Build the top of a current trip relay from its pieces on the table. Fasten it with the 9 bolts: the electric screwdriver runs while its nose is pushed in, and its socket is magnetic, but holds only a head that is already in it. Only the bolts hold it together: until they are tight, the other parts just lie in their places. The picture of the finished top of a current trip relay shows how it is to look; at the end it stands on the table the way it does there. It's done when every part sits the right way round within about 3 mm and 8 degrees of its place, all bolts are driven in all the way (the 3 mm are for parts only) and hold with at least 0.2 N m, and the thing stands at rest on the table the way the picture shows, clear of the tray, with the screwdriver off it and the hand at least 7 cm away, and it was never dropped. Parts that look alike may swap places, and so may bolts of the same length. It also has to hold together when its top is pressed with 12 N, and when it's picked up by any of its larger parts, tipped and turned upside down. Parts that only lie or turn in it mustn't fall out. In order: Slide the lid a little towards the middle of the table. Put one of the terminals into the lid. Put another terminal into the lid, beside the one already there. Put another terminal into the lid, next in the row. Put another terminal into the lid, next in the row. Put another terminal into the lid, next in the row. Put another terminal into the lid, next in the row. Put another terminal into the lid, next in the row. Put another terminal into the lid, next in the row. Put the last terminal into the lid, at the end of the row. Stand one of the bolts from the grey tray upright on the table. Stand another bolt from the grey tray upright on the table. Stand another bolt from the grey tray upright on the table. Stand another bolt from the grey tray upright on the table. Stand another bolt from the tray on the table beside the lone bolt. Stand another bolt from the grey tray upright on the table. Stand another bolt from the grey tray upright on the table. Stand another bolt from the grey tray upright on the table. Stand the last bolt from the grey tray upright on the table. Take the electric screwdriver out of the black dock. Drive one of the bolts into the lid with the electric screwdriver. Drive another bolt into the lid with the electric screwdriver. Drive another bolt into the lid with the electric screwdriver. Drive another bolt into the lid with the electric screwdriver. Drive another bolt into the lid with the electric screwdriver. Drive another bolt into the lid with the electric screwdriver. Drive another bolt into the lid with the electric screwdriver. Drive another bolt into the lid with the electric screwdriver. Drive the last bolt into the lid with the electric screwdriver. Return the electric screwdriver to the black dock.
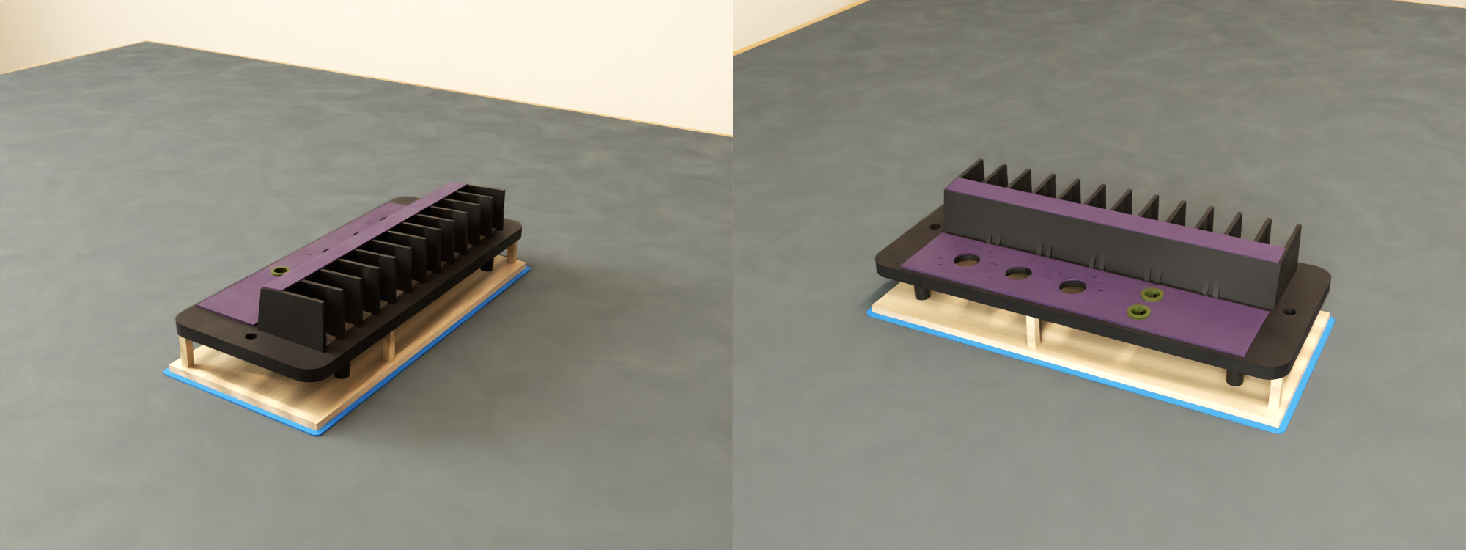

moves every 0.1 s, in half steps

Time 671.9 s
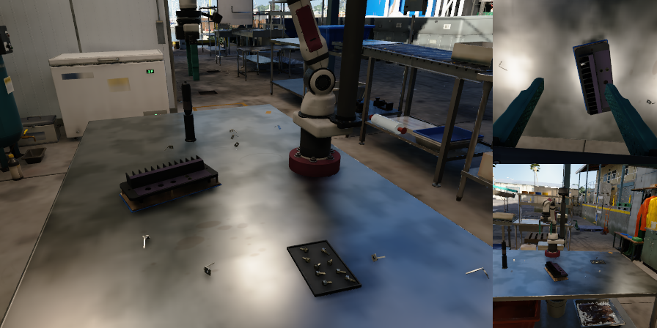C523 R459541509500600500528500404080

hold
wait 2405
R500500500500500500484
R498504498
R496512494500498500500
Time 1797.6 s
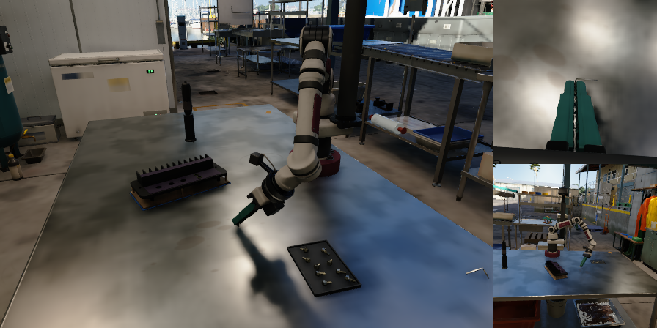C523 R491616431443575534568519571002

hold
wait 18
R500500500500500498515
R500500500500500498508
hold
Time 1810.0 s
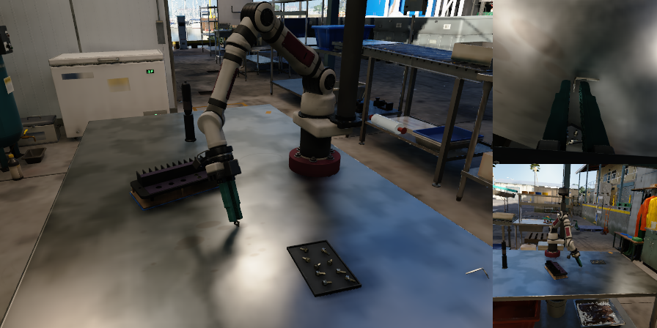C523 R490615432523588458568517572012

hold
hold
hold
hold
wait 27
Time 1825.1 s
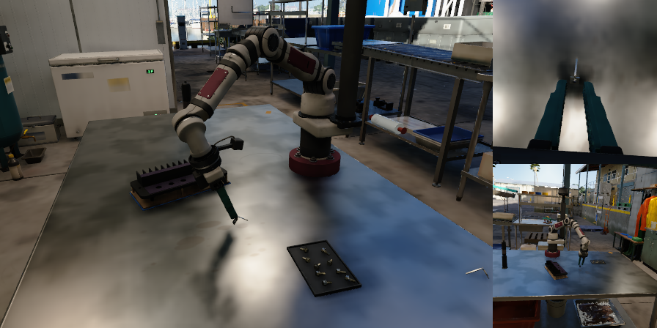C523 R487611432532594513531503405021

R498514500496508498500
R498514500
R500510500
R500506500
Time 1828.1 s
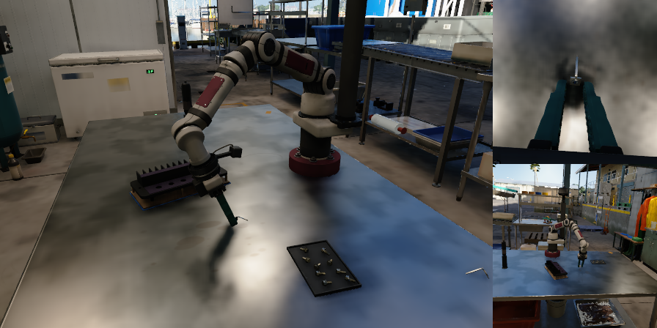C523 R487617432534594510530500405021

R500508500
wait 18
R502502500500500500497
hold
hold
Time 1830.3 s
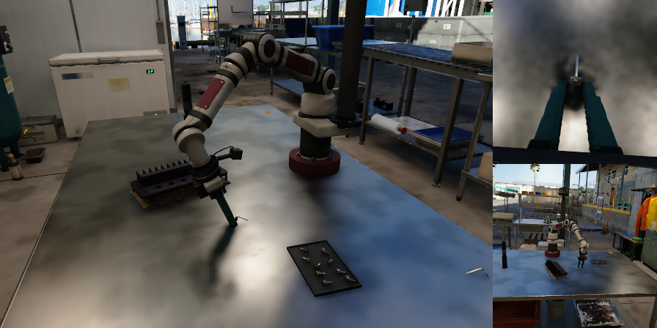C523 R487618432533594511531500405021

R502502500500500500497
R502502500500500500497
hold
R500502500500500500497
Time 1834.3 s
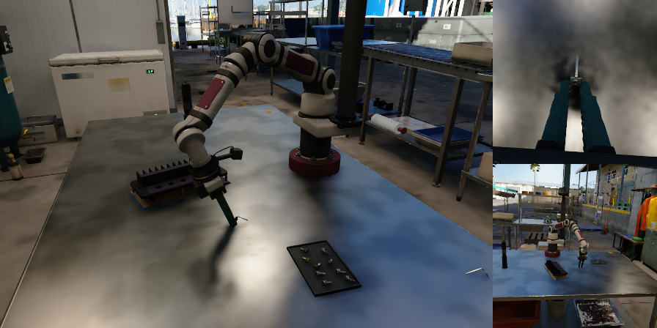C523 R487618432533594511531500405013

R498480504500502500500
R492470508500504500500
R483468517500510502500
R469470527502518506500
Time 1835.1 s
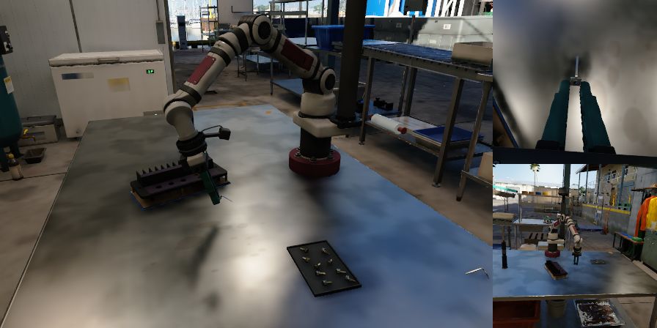C523 R477608442529596506509503400013

R440482556504534512500
R442482556504534512500
R442482556504536512500
R442484556504536512500
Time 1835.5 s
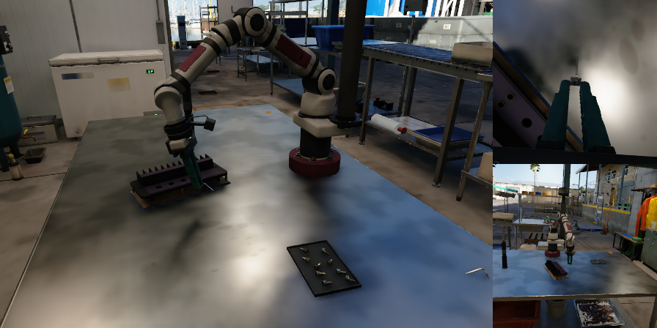C523 R463603456521598501478505403013

R442486556506534512500
R442484554506534510500
R442482554504536510500
R440482556504536512500
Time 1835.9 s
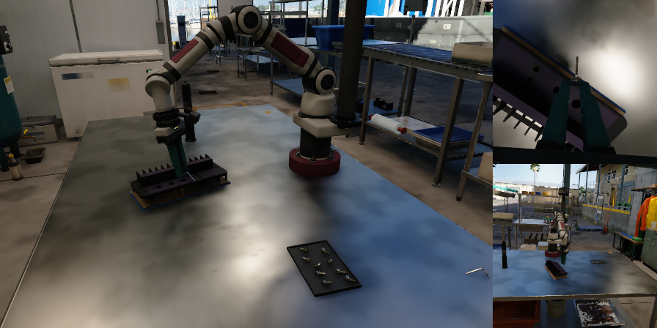C523 R450600468514599499453506412013

R440482556504534512500
R440482556504534512500
R442482556504534512500
R442482554504534512500
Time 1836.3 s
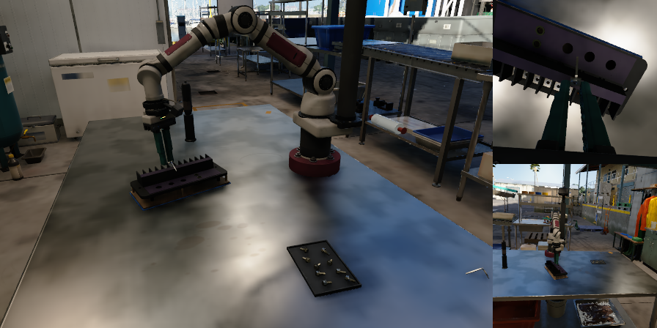C523 R437596481506600499431504427013

R448488548504532512500
R453498540504528510500
R467512525504518508500
R482524513502510506500
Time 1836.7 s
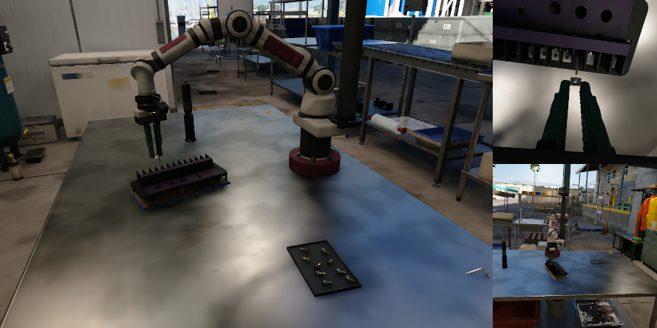C523 R429594489500600501419501442013

R494530504
R500526500500502500500
R502520498
R502516496
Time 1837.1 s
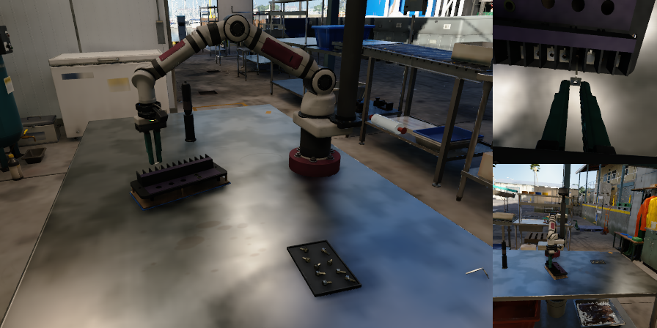C523 R427601490499600502417500445013

R502512496500500502500
R500508498
R500506500
R502506498
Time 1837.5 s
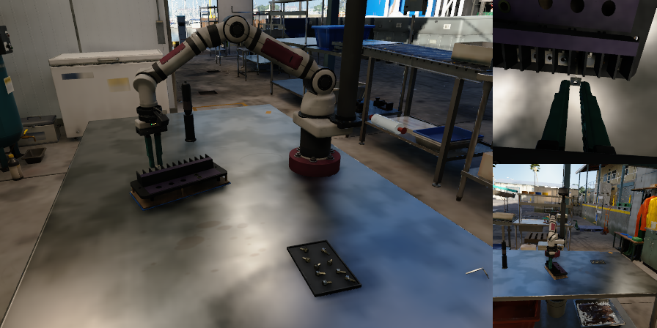C523 R428603489498600502417499445013

R500504498
hold
R500502500
R500502500
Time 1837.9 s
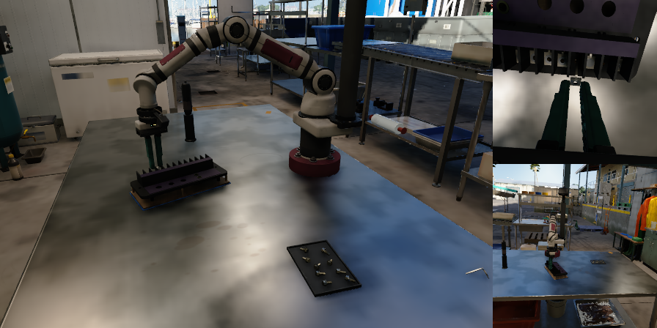C523 R428603489498600502417499445013

hold
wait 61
R500502500
R502502500
R504502496
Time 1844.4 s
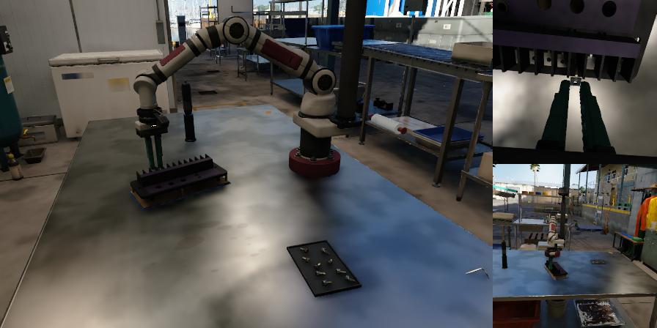C523 R428604489498600502417499445013

R504502494500498500500
R504502494
hold
hold
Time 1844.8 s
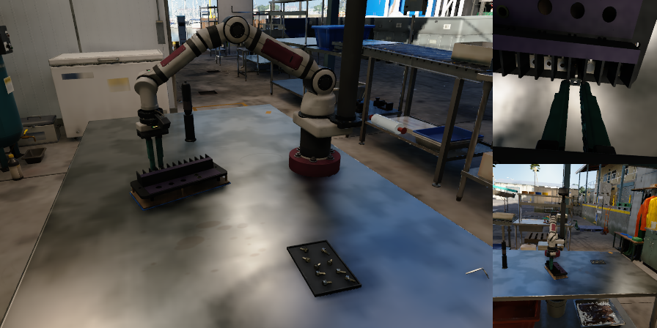C523 R428604488498600502417499444013

hold
hold
hold
hold
hold
hold
hold
hold
hold
hold
hold
hold
hold
hold
hold
hold
hold
hold
hold
hold
hold
hold
hold
hold
R500502500
R500504500
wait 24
R500502500
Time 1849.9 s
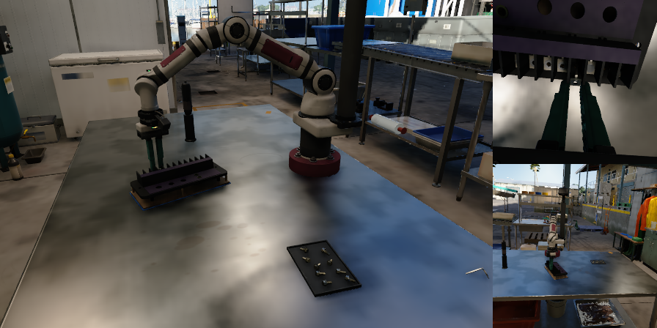C523 R428605488498600502417499444013

R500504500
R502504498
hold
R500502498
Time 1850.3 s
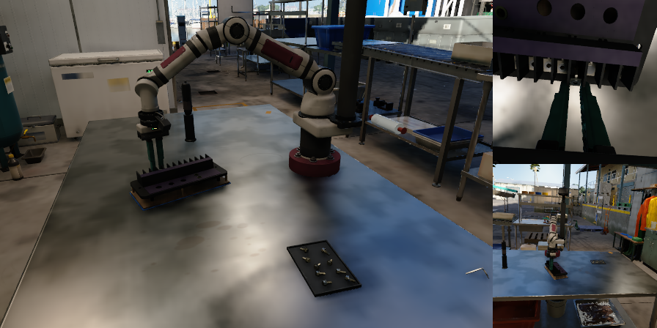C523 R429605488498600502417499444013

hold
hold
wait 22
R502500500
hold
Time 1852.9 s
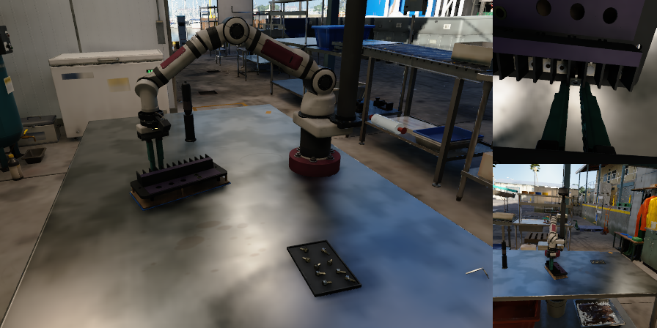C523 R429606488498600502417499444013

hold
hold
hold
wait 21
R500502500500500500506
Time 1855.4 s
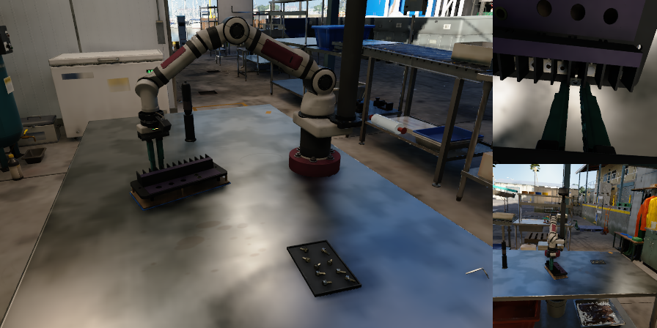C523 R429606488498600502417499444013

hold
hold
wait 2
R498502502
R496504504
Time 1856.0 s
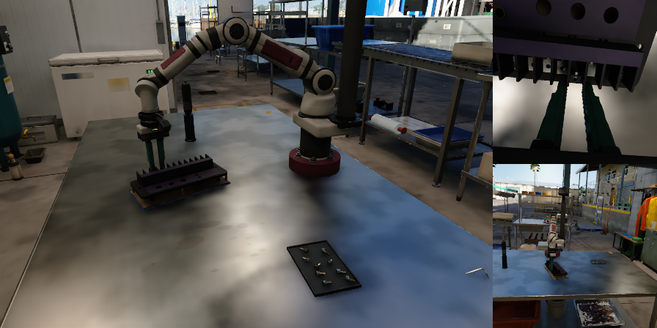C523 R429606488498600502417499444019

R496506506498502498500
R496508506
R496506506
R496504506
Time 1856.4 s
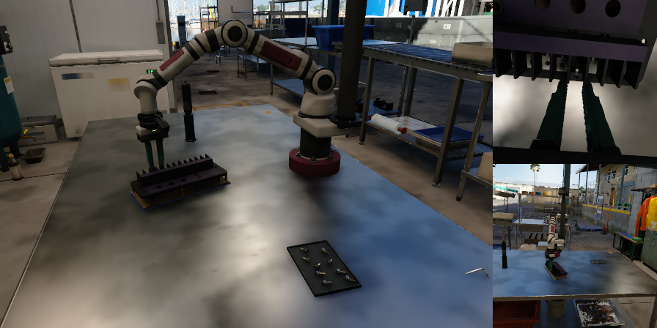C523 R428607489499600501417500445019

R496504506498500498500
R498506504
R498504502
hold
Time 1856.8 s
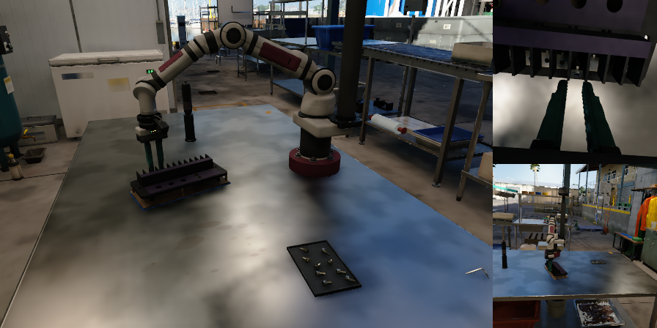C523 R427608490500600500417500445019

hold
R500500500500502500497
hold
R500500500500500500500
R500500500500500500497
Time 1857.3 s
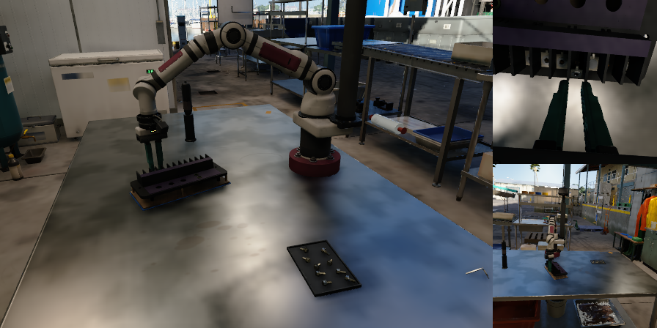C523 R427608490500600500416500445016

hold
R500500500500500500497
hold
R500500500500500500497
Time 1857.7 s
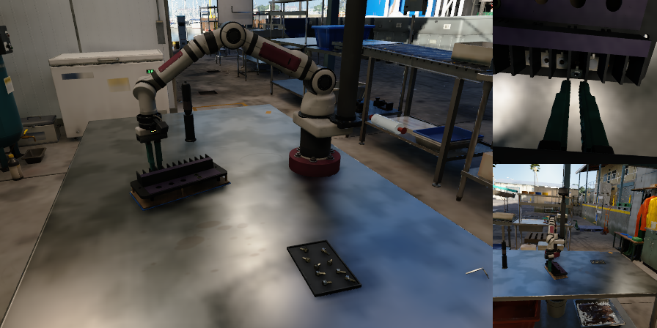C523 R427608490500600500416500445011

hold
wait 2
R502500498
R504500496
hold
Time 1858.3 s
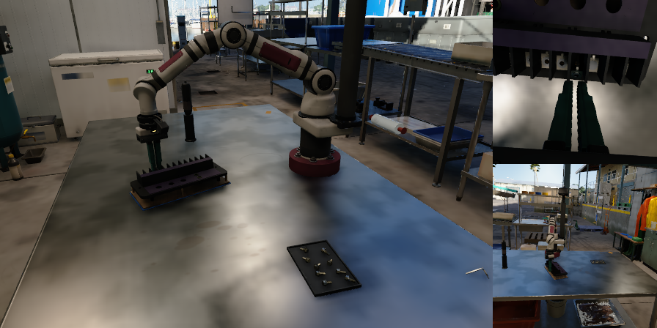C523 R428608490500600500416500445005

R502500496
R502500496
R504500496
R504500496
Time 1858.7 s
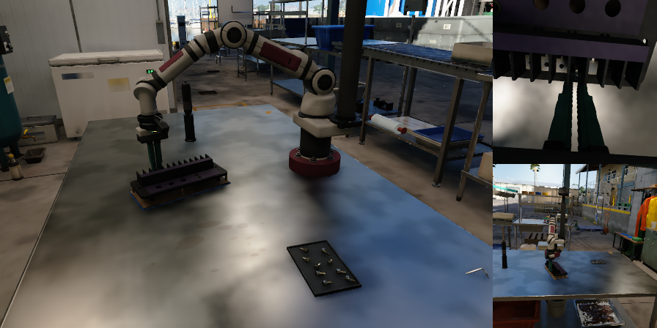C523 R428608489500600500416500445005

R502500494
R502500496
R504500498
R502500498
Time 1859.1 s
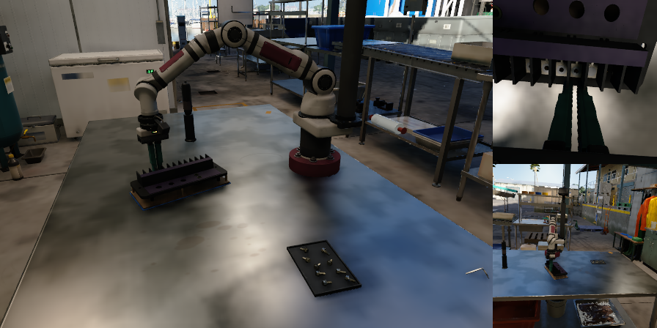C523 R429608488500600500416500445005

hold
hold
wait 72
R500496502
R498490504
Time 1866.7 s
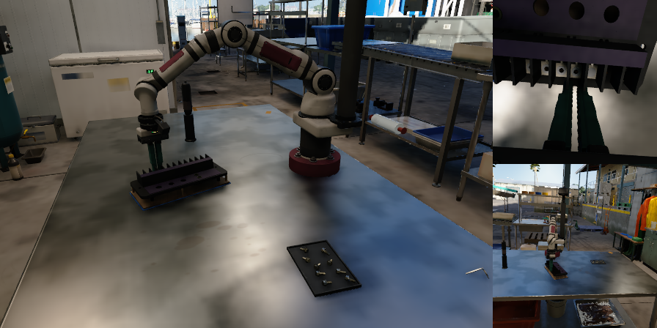C523 R429608488500600500416500445005

R494476506
R492464510500500500519
R500454508500498500500
R514446501500496500500
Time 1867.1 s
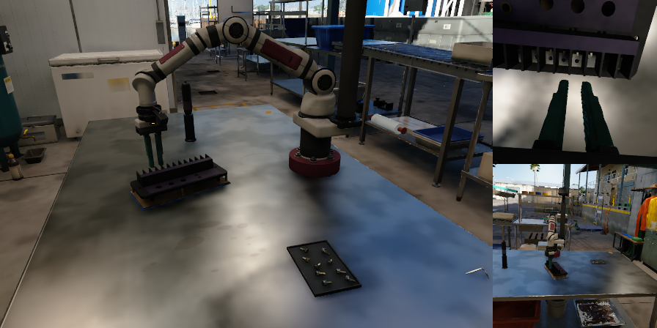C523 R428602490500600500416500445016

R539460482498494500500
R569486461498492500500
R586502451496490498500
R592506446496488498500
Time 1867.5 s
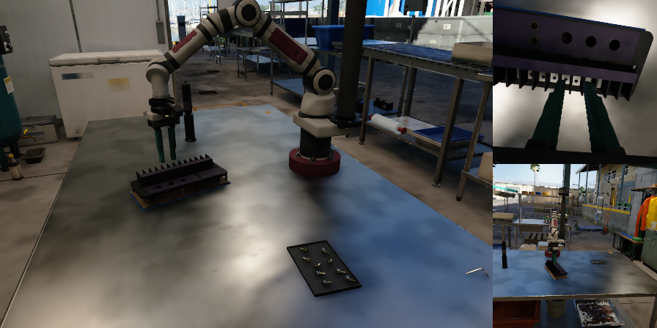C523 R441596483499600498420498440024

R594508444496488498500
R596508442496490496500
R596508442496490496500
R594508444496488496500
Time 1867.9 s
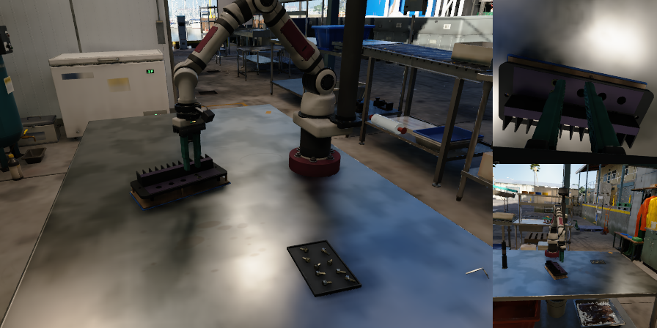C523 R458598473499600496424497435024

R594508446496488496500
R594506446496490496500
R592504446496490496500
R592504444494488496500
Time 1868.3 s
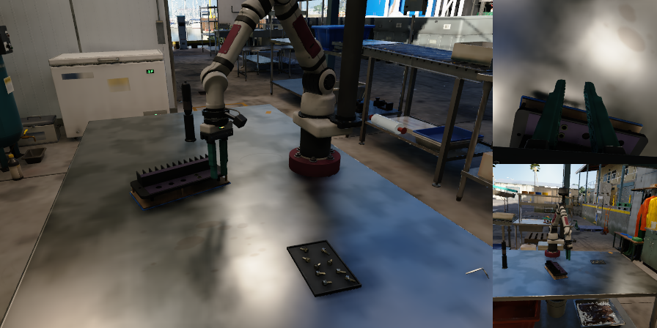C523 R480599460500600494431496428024

R594506446494488494500
R594506448496490494500
R594508446496490494500
R596508444496488494500
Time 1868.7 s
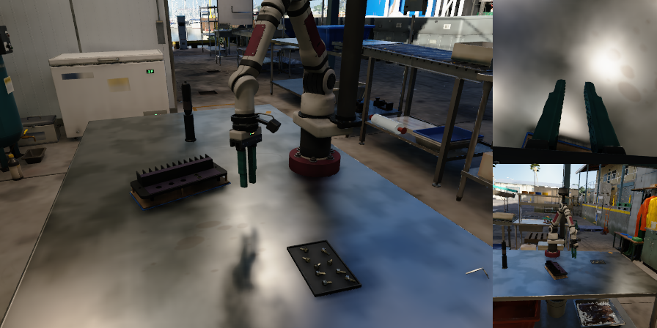C523 R500600448503600491437495423024

R598508442496488494500
R598508444496488494500
R596508444496488494500
R596508444496490494500
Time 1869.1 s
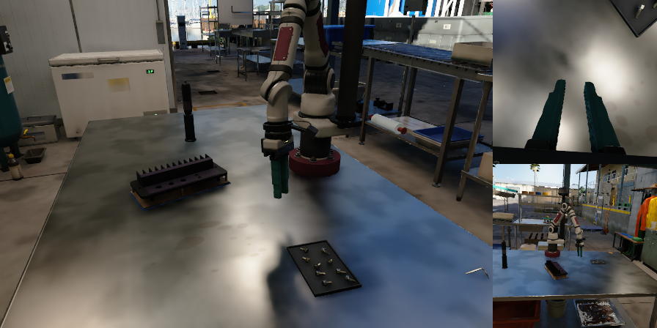C523 R520602437506599490444495417024

R596508444496490494500
R596510444496488492500
R594508444496488492500
R594504444496488492500
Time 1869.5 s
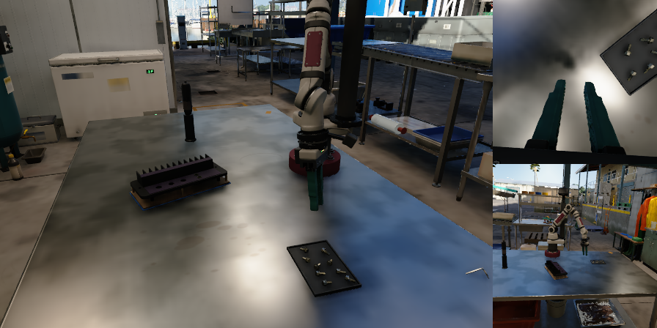C523 R540604425509599489450495413024

R594504444498488492500
R594508442498490494500
R596510442498490494500
R594508444498488492500
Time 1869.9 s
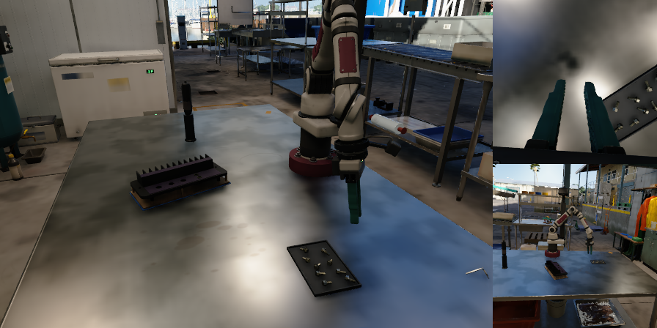C523 R557605415512599489456496410024

R594506444498488492500
R594506444498488492500
R592508444498490492500
R592508444498490492500
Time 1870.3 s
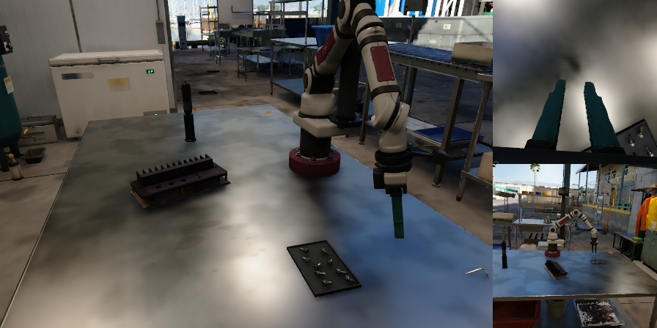C523 R579607402518598491465498406024

R594508444498488494500
R594506446500488494500
R588506451500490494500
R578506455498492494500
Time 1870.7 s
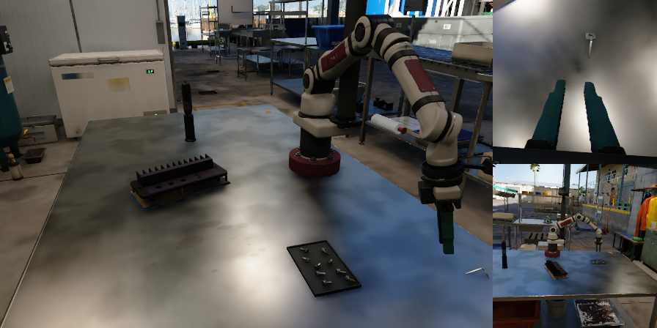C523 R598608391521598494473500404024

R565508463498492494500
R551512470500494494500
R539516476500496496500
R527520483498498496500
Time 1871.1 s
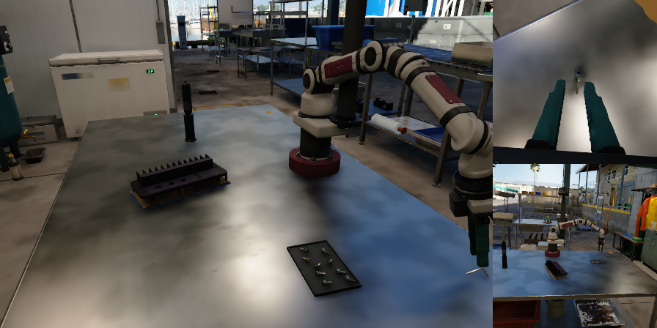C523 R610610384524597495477501403024

R516522489
R508520494498498498500
R504516498
R502514500
